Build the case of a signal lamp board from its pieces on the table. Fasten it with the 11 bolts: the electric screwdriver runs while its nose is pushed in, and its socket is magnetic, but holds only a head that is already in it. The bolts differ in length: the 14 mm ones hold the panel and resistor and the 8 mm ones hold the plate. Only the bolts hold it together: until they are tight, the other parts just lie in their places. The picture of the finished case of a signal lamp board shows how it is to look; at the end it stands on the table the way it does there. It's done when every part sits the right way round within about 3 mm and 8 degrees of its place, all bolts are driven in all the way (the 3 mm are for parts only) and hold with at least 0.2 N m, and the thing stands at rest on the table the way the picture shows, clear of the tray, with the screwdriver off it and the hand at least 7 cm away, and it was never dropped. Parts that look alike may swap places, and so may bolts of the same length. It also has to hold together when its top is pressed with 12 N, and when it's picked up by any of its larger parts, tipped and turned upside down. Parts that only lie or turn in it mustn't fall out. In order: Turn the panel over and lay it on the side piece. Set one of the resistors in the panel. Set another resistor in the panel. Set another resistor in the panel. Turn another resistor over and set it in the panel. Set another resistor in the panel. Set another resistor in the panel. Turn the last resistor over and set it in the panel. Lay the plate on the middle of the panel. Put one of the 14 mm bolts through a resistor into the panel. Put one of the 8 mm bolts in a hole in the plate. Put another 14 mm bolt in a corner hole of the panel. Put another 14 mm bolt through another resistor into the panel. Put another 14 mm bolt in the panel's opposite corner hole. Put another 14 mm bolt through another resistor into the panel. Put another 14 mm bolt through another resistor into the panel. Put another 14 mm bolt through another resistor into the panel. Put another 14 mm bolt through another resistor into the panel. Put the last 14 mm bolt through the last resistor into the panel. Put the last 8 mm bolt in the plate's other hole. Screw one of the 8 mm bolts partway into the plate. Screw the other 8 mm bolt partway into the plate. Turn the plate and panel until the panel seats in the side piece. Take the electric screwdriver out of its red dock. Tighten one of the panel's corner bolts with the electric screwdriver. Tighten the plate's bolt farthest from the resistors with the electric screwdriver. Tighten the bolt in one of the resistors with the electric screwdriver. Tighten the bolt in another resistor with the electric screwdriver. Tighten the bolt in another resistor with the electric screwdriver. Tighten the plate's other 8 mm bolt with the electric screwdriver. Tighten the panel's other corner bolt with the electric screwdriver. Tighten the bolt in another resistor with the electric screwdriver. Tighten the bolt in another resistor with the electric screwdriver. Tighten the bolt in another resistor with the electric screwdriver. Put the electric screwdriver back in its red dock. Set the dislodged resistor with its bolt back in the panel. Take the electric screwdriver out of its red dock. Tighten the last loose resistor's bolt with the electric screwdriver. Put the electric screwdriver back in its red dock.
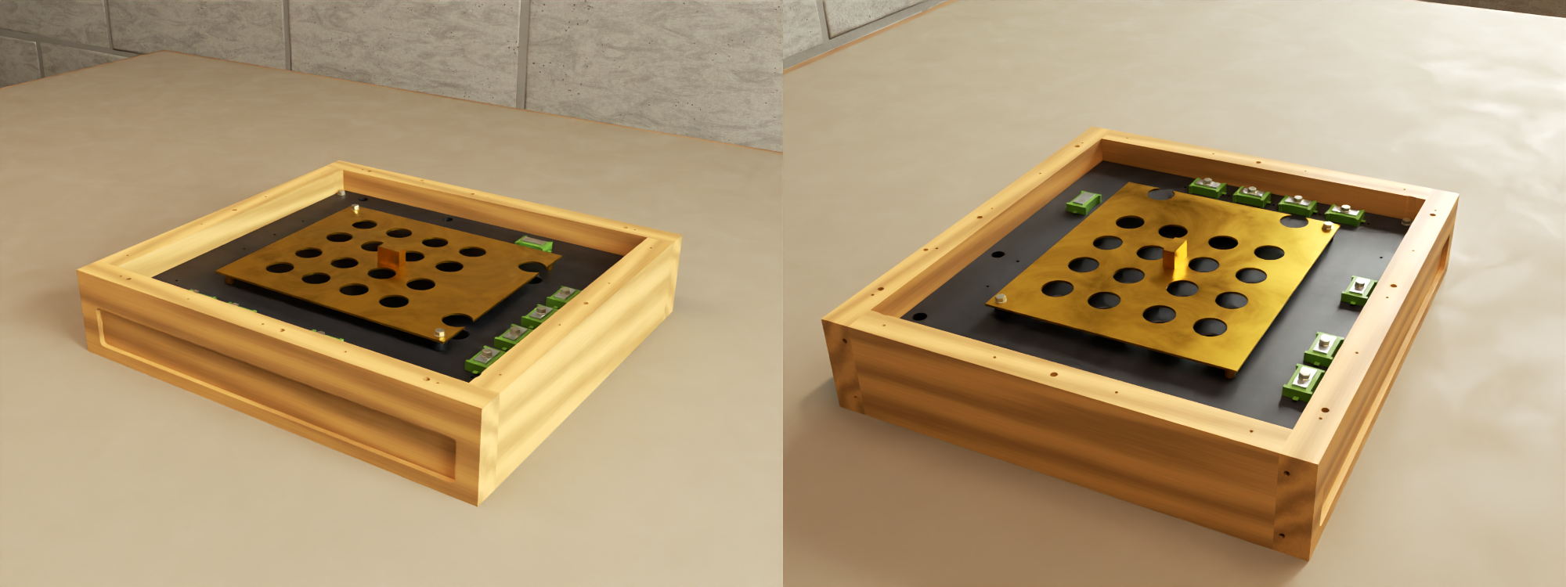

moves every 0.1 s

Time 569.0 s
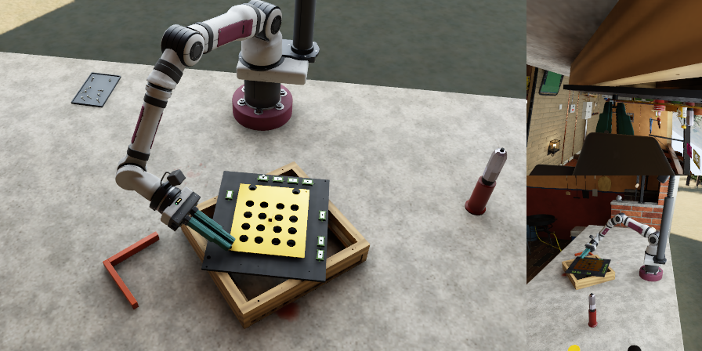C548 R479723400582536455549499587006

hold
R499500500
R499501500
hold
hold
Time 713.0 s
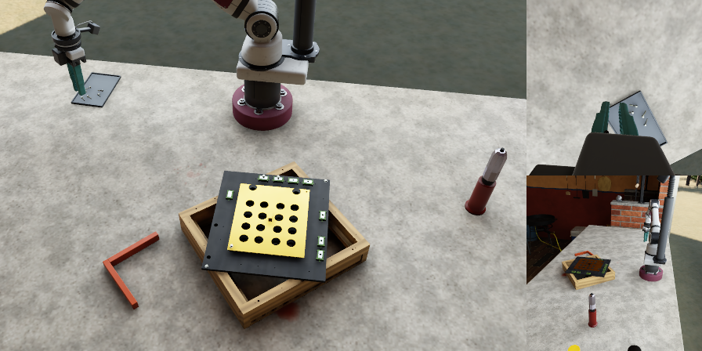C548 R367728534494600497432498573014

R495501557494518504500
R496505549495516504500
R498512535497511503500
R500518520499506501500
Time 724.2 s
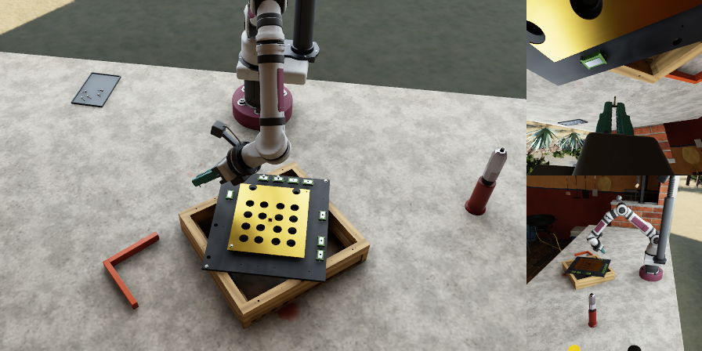C548 R460719441432568526452486413006

R545497496506479509500
R545496499505478509500
R544495501505478510500
R544494502504478510500
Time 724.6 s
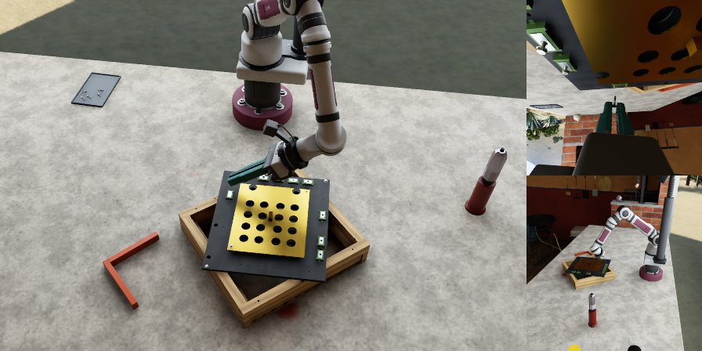C548 R479717440417556506485488402006

R543495503504477510500
R542495506503477511500
R542496508503476511500
R541497509503476511500
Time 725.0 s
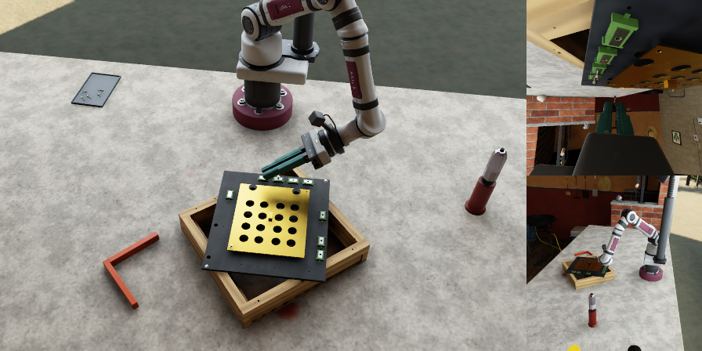C548 R497714442412542477522492403006

R540498511502476511500
R533503511501480510500
R522509509501487507500
R511513505501493503500
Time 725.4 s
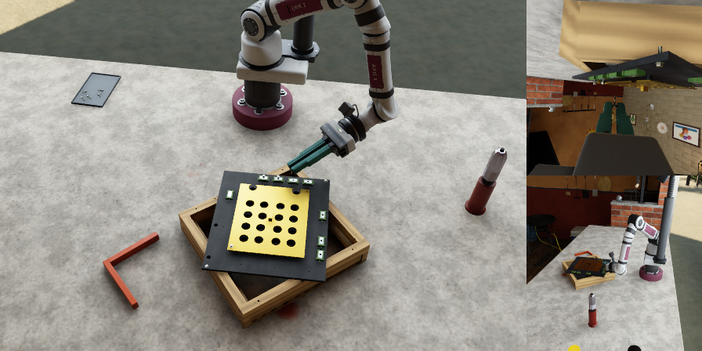C548 R511715447417530453549499413006

R504514502
R500510500
hold
R500501500
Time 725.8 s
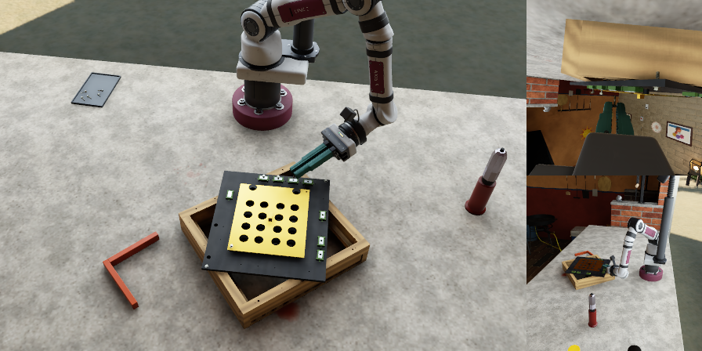C548 R512719447418530451551500414006

hold
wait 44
R500501500
R500502501
R500503501
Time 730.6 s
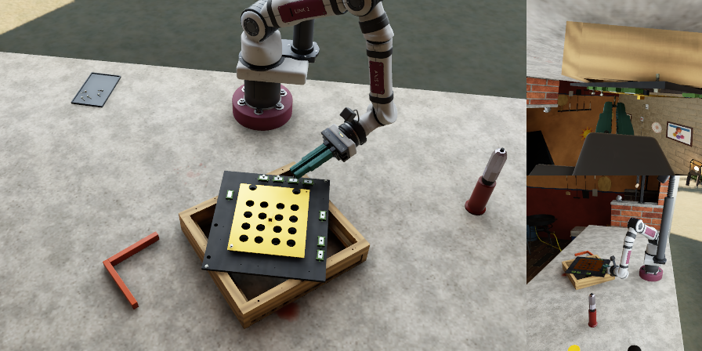C548 R512720447418530451551499414006

R500503500
R500503500
hold
R500501500
R500501500
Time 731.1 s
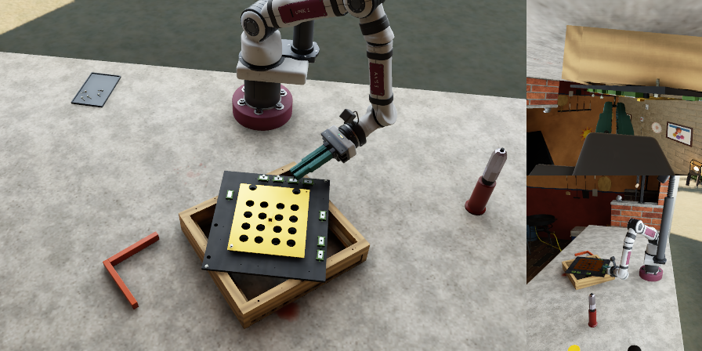C548 R512721447418530451551500414006

R500501501
hold
R499500500
hold
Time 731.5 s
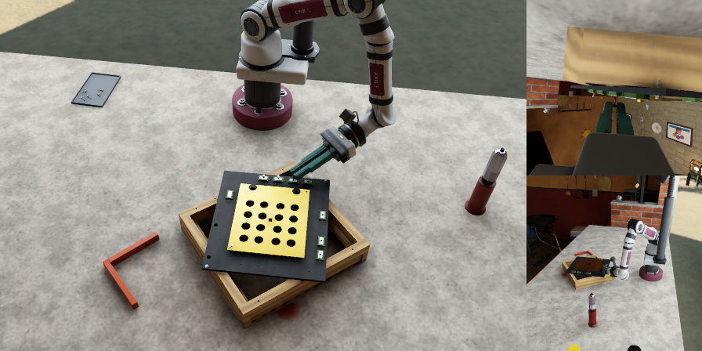C548 R511721448418530451551500414006

hold
R501501500
hold
R501501500
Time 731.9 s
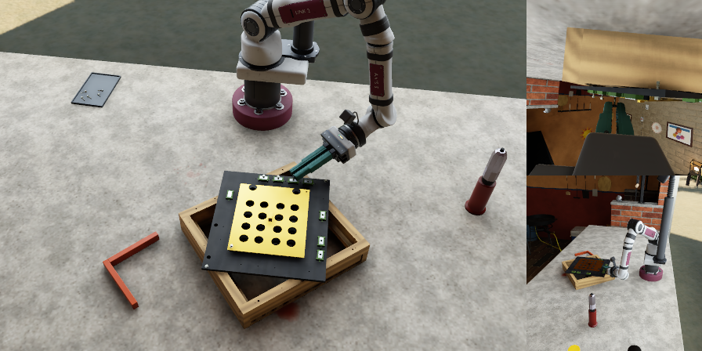C548 R512721447418530451551500414006

R500502500
R500503500
R500503500
R500503500
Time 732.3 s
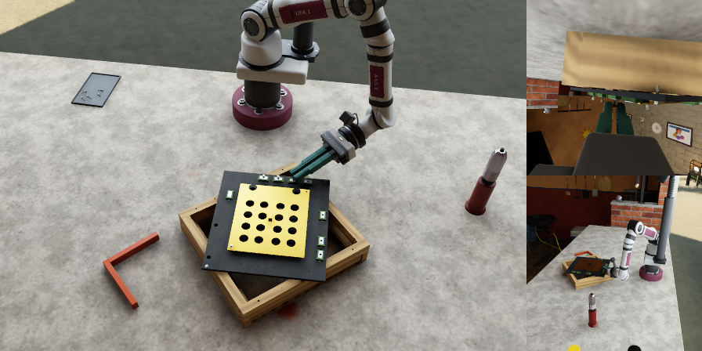C548 R512723447418530451551500414006

R500504500
R500503500
R500502499
R500500500
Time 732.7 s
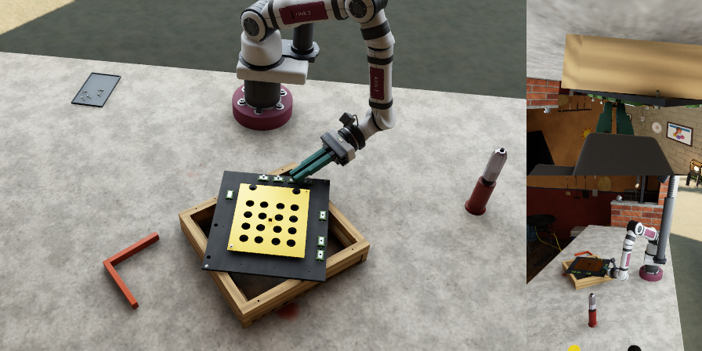C548 R511723447418529451551500414006

hold
hold
hold
hold
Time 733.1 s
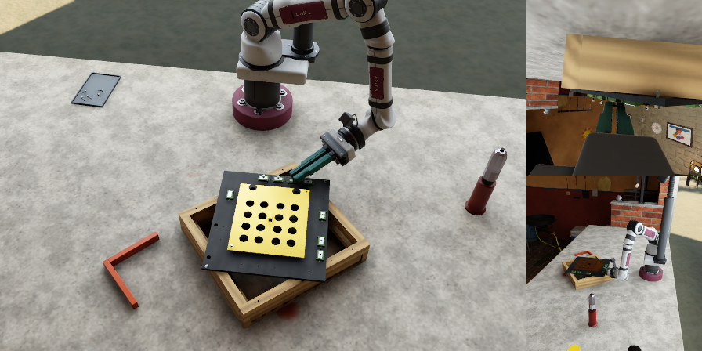C548 R511723447418530451551500414006

hold
hold
R500500500500500500514
R500500500500500500507
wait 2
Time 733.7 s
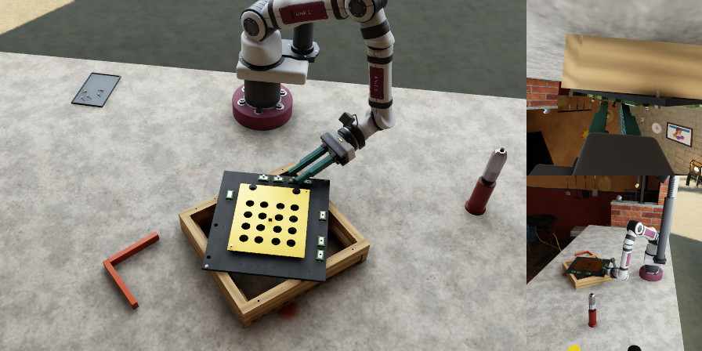C548 R511723447418530451551500414013

hold
hold
R500498500
R500494500
R500492501
